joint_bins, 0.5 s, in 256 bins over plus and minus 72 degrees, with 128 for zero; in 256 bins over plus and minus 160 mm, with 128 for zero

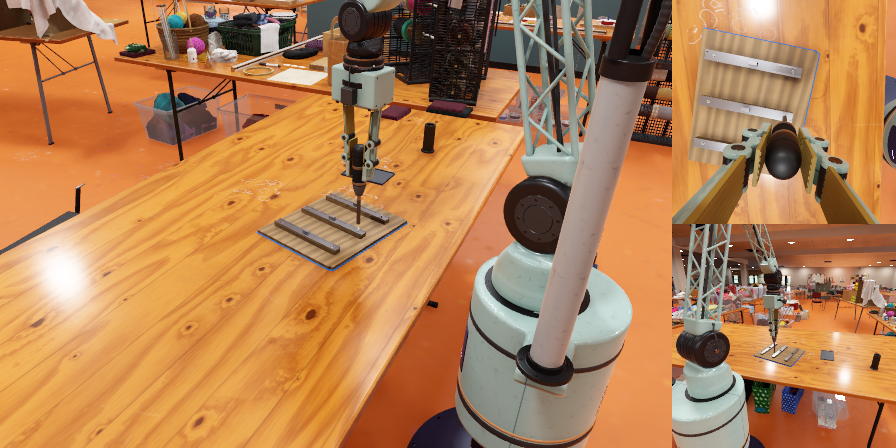R joints 17 11 135 0 34 84, 480 -137 200, 0 0 -100, -98 19 0, 35. Torso joints 5. Base. Camera -7 943 728, 39 -77 -50, -89 -46 1

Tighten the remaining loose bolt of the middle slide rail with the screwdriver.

128 129 129 128 126 128 0 128 128 128 128
